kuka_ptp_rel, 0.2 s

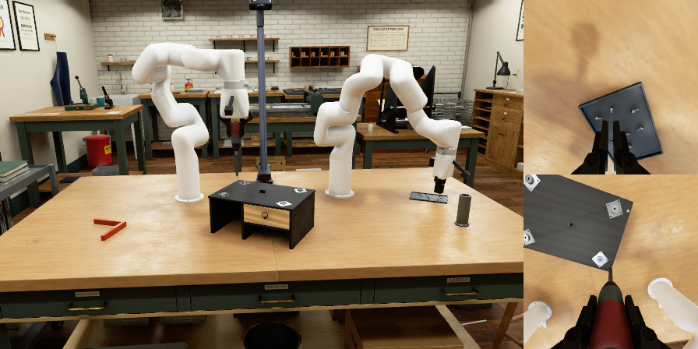R joints 56 -34 -8 130 -5 84 62, 277 -115 333, 1 -1 -100, -21 -98 0, 36. L joints -7 28 -68 135 35 43 -62, 152 732 51, -5 -5 -100, 64 -77 0, 6. Camera 1756 -84 585, -96 4 -27, 5 100 -1

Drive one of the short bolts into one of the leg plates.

R: GRIP(0.0)
L: PTP_REL {A1 -0.80, A2 0.38, A3 1.00, A4 0.00, A5 0.61, A6 -0.43, A7 -0.36}
L: GRIP(8.1)
